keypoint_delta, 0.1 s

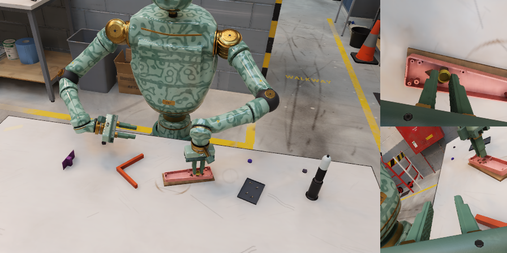R -198 864 1073, 97 22 7, -1 31 -95, 35. L 74 936 933, 0 100 0, -98 0 -19, 18. Base. Camera 1739, 3 61 79, 100 -5 0

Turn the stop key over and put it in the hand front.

R500500500500500500500500500 L501503499504501502495501500
